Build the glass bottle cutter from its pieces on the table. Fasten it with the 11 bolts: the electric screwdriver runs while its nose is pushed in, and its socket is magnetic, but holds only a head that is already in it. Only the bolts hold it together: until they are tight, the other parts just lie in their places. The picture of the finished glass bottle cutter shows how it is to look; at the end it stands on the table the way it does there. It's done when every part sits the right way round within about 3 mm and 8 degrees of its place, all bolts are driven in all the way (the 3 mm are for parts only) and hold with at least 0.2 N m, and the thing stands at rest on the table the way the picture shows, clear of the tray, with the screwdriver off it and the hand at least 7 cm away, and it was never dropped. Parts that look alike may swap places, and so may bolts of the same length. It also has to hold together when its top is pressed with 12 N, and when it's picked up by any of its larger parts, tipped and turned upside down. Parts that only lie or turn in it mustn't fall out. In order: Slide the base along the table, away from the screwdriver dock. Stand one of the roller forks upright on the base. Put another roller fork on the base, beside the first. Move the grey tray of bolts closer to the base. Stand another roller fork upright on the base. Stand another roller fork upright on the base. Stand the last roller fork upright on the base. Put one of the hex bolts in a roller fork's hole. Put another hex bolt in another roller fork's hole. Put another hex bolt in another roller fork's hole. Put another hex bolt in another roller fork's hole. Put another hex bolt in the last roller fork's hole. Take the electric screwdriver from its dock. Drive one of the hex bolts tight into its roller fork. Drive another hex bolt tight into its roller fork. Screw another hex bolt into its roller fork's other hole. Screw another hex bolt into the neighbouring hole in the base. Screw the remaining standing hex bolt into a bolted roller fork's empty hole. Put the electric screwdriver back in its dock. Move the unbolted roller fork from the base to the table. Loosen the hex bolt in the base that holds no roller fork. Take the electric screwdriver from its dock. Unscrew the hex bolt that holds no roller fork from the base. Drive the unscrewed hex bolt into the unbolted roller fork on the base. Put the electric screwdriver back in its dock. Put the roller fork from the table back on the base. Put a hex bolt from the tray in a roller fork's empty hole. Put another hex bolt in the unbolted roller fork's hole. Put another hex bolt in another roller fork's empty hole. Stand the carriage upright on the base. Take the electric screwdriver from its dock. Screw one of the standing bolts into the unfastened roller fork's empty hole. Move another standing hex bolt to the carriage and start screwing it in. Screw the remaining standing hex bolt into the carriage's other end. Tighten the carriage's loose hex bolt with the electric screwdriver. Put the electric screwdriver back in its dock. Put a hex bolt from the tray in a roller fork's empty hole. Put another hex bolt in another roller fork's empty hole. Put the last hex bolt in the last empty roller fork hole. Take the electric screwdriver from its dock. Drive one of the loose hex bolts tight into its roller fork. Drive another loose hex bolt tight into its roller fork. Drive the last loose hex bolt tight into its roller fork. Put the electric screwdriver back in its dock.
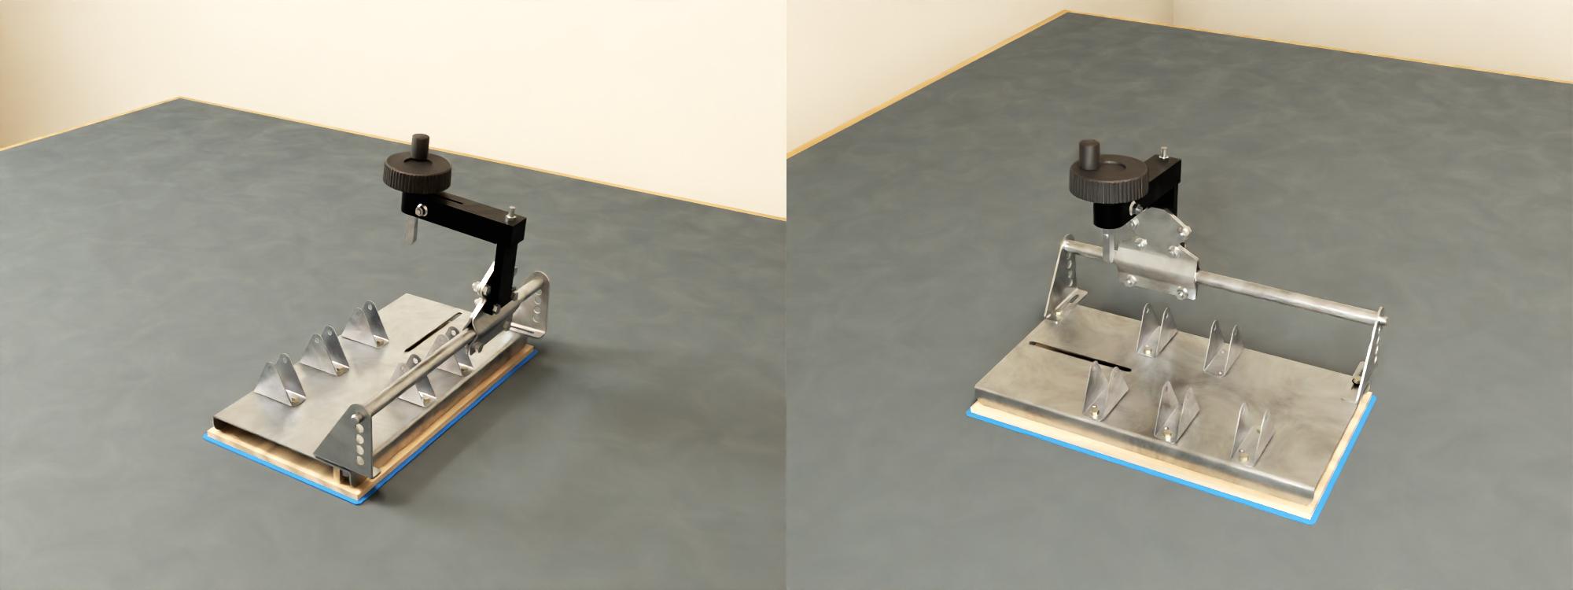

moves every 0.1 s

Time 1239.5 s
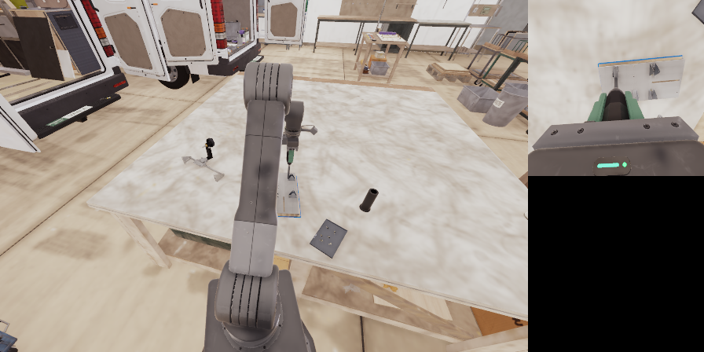C543 R530648435502600499495500400032e502541360

R500499499
hold
hold
hold
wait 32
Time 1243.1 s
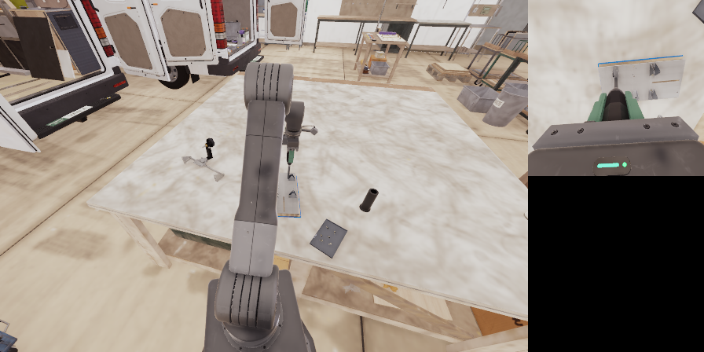C543 R530648435501600499495499400032e502541361

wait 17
R499499499
R499500499
R499500498
hold
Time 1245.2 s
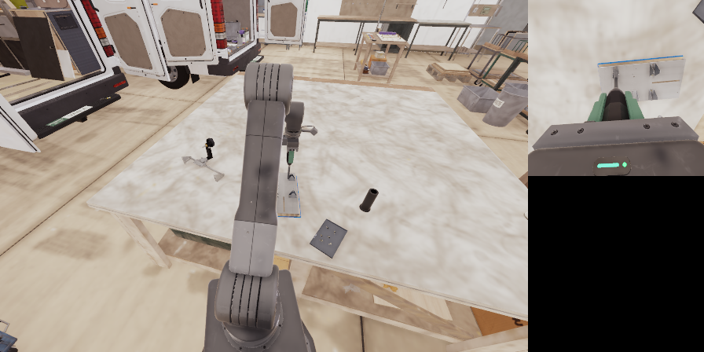C543 R530648435502600499495500400032e502541361

hold
R500499499
R501499499
R501499500
